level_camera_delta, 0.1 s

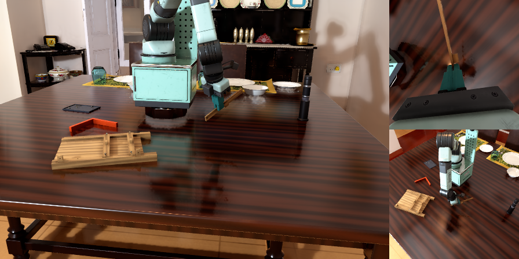R 94 308 1159, 19 90 40, 68 18 -72, 3. Camera 429, 0 33 94, 100 -1 0

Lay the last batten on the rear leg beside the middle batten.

R457494474496492491497
